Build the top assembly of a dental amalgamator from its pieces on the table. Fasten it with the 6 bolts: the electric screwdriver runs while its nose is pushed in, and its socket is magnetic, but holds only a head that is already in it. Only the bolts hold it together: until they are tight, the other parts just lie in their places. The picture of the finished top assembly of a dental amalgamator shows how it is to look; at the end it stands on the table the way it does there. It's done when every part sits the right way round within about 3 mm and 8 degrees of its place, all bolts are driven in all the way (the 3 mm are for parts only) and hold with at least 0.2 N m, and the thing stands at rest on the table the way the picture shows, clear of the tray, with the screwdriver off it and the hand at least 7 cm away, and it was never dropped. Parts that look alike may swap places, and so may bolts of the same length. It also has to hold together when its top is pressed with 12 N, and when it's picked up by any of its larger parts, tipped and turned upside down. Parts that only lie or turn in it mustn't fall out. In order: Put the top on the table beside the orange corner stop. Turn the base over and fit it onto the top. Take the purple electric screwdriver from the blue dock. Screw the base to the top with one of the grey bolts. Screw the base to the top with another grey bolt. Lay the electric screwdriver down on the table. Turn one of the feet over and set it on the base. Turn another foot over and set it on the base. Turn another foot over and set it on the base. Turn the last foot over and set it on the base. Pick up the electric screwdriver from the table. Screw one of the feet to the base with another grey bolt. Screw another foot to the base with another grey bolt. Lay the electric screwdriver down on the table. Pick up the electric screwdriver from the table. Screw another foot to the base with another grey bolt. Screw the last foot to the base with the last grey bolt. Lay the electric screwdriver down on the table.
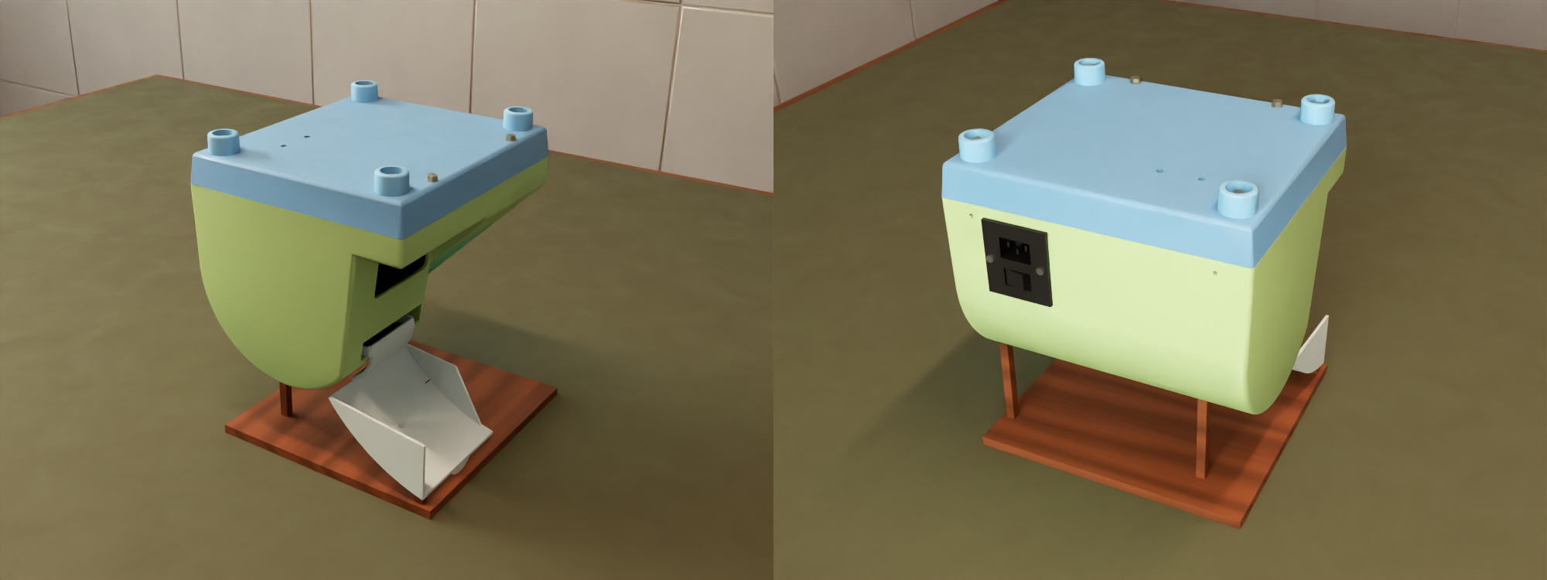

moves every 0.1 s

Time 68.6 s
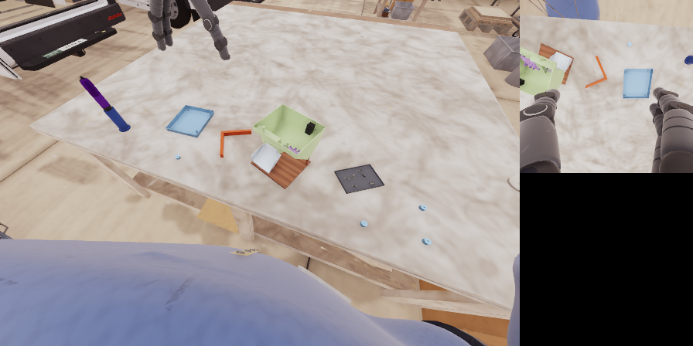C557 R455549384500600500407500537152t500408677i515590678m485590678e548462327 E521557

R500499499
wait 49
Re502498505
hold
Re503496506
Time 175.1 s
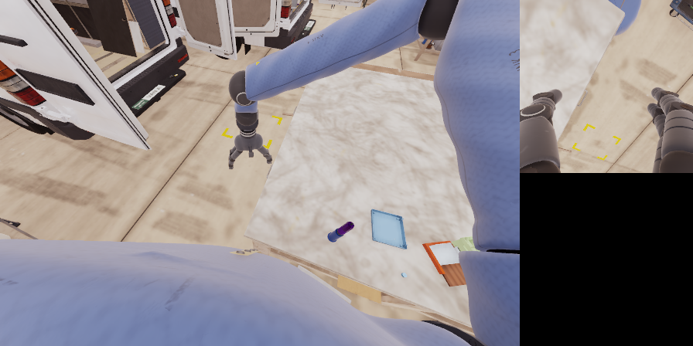C557 R487660372499600500400499491149t500413677i515585678m485585678e579519352 E521557

R526505492500502502500t500503500i500488500m500488500
R537508489501502503500t500506500i500489500m500489500e543505490
R543510486501502503500t500509500i500488500m500489500
R547511485501502503500t500509500i500488500m500489500
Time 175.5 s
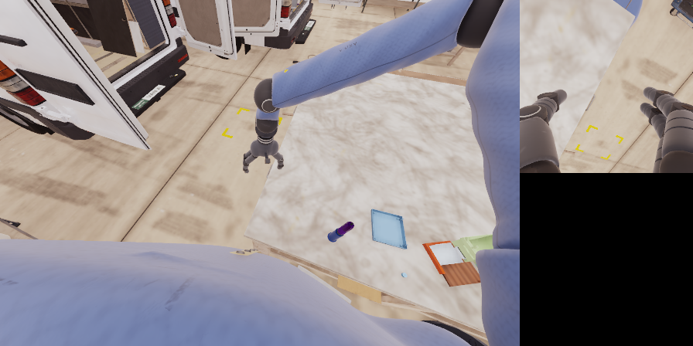C557 R503663367495600501400495494126t500422677i515571678m485571678e595521348 E521557

R548511485501503503500t500508500i500488500m500489500e554508482
R549512486500503502500t500508500i500488500m500489500
R549512486500503502500t500508500i500488500m500488500
R549513485501502502500t500508500i500488500m500488500e551510474
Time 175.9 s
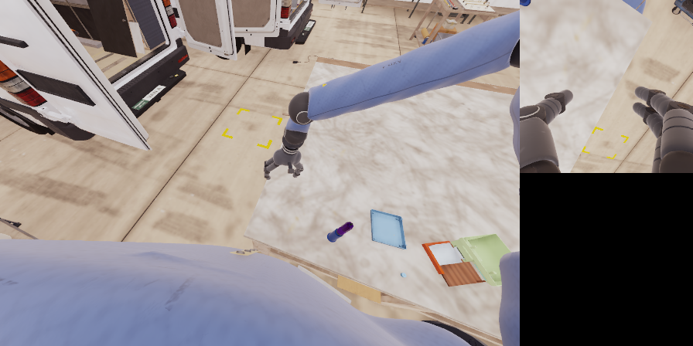C557 R525670361491600503400491498102t500432677i515556678m485557678e618526339 E522557

R549512486501502501500t500509500i500488500m500488500
R549512486500503501500t500510500i500488500m500488500
R549513485500503501500t500510500i500488500m500488500e547509467
R550513484501503501500t500510500i500488500m500488500
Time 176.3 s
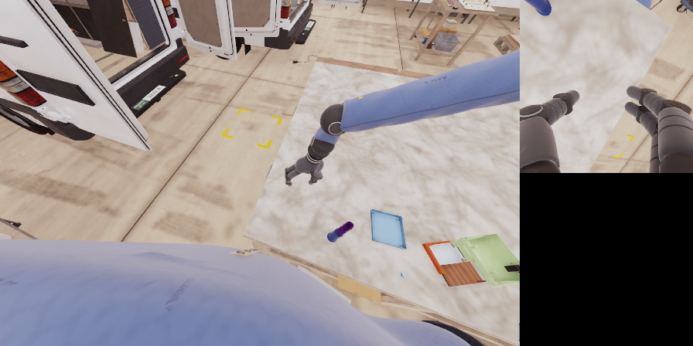C557 R546675355489599504401489502076t500444677i515542678m485543678e638528326 E521557

R549512485501503501500t500509500i500488500m500488500e543507464
R548511486501503500500t500511500i500488500m500488500
R546513486500503500500t500512500i500495500m500495500
R547514485500503500500t500512500i500495500m500495500e536510462
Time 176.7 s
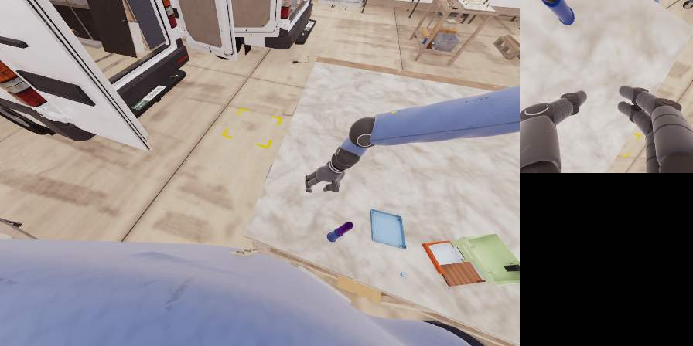C557 R567682349488599505401488506052t500457677i515530678m485531678e655532311 E521557

R548513485500503500500t500512500m500496500
R547512485500503499500t500512500
R546513485500503499500t500507498i500494498m500493498
R546512486501503499500t500515495i500487496m500487496e533521452
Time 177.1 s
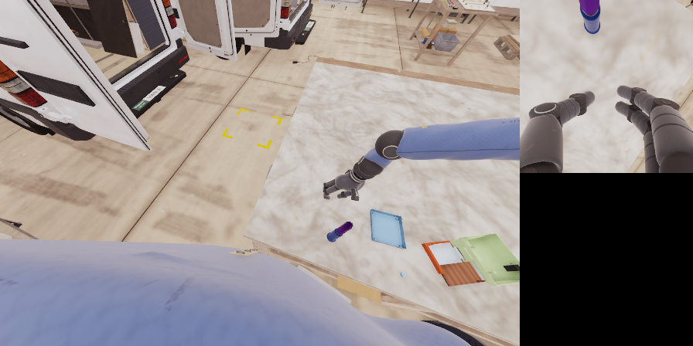C557 R588688343489599506401488510033t500470676i515525677m485525677e668536294 E521557

R546511486501503499500t500520492i500483494m500483494e536535442
R548511485500503499500t500514496i500490497m500490497e534542437
R549511485499503498500t500492504i500510503m500511503e528538441
R549511485499503498500t500486506i500514505e521529447
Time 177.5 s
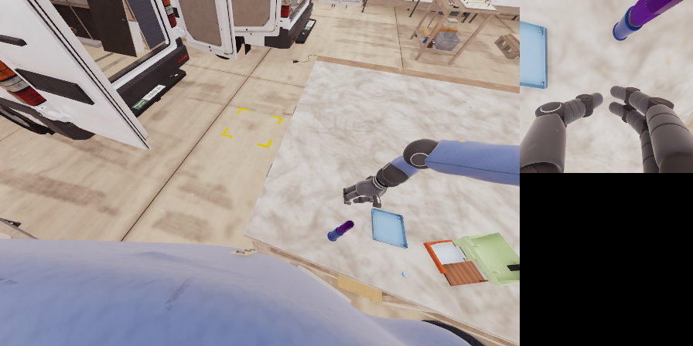C557 R609691337490599506402489514018t500479674i515519676m485520676e682550269 E521557

R548511487500503498500m500512504
R548515485500503498500
R548514486499503498500
R548512486499503497500e508502471
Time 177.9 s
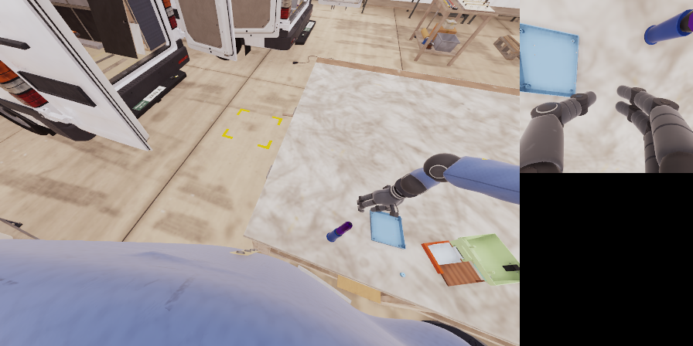C556 R630700331492600505402491519033t500471676i515527678m485527678e687556252 E522557

R548512486499503497500
R548511485499503497500
R548510486499503497500e505511471
R548513484498503497500
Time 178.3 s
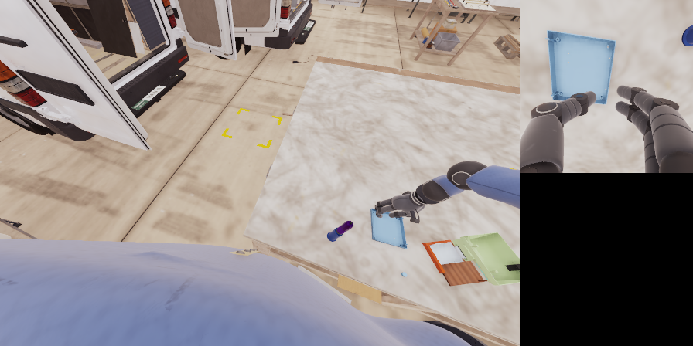C556 R651703325496600504403495523033t500471676i515527678m485527678e690555240 E521557

R547513484498503497500
R544513488498503497500
R539515489e500504494
R530516491499502498500
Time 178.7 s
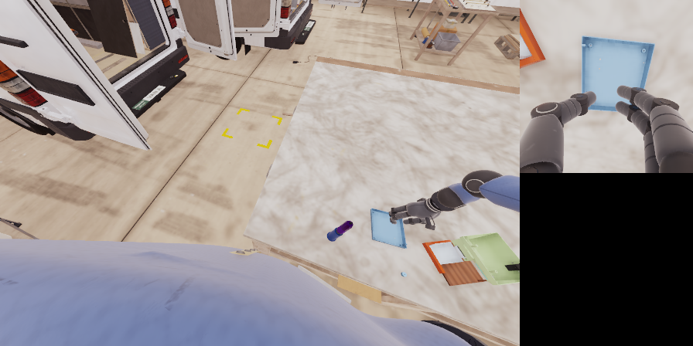C556 R670711320498600501404498526033t500471676i515527678m485527678e690560234 E521557

R522516492
R511517495499501498500
R504513499
R500510500
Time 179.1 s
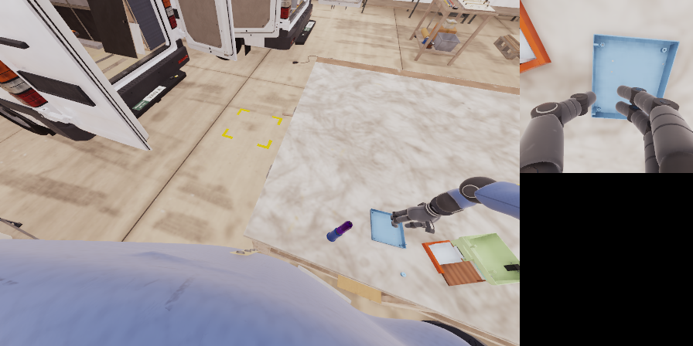C556 R675719318500600500404500528034t500471676i515527678m485527678e690562235 E521557

R499506499
hold
hold
hold
hold
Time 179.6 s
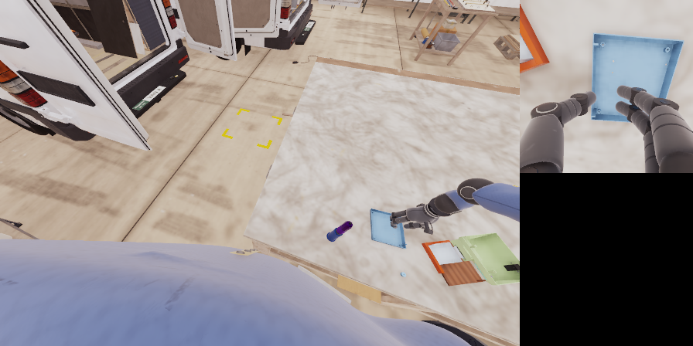C556 R675720318500600500404500528034t500471676i515527678m485527678e690563236 E521557

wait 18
R500499499t500505500i500495500m500495500
R501499498
R502500496t500505500m500495500
R503501494t500505499i500495499m500495499
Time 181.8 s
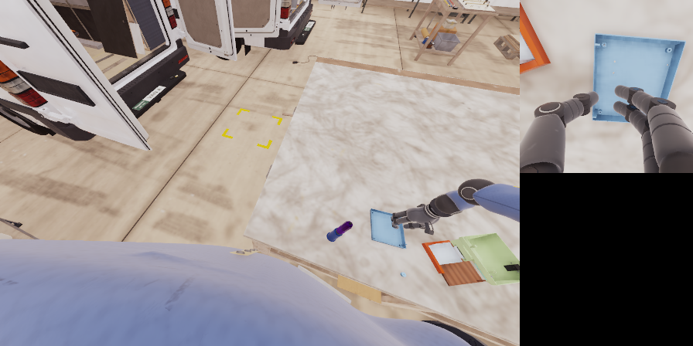C556 R676720317500600500404500528024t500476676i515523678m485523678e690564235 E521557

R504503492t500512496i500490497m500489497
R506504490t500500501i500499500m500499500
R507505490t500497501i500503501m500503501
R507505491501501500500t500494502
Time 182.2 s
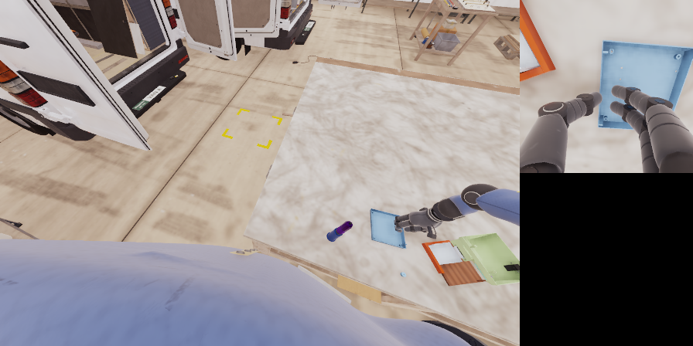C556 R678723314500600500404500528017t500480676i515519677m485519678e690564232 E521557

R505505493t500499501i500501501m500501501
R503506494i500499500m500499500
R501507496t500501500
R500507497
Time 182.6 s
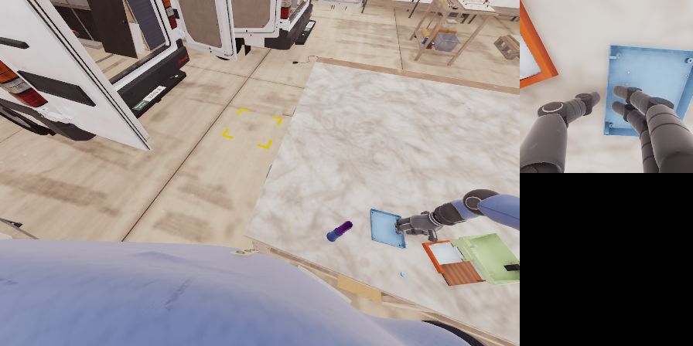C556 R680726311500600501404500529019t500478677i515520678m485520678e690566231 E521557

R499505499
R499502500e499509500
R500500500
hold
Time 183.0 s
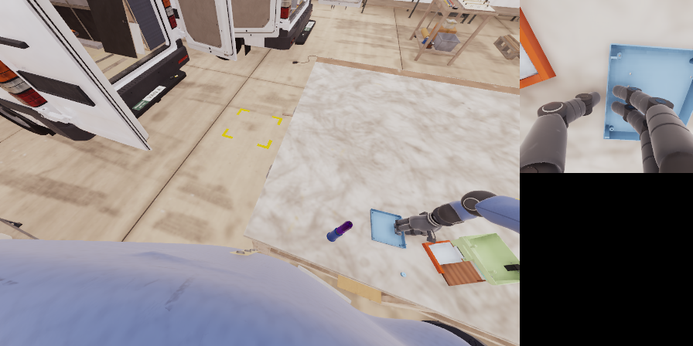C556 R681728311500600501404500529018t500479677i515520678m485520678e690568230 E521557

R500500499
R499500499t500503500i500498500m500497500
Rt500505500i500496500m500496500
Rt500505500m500496500
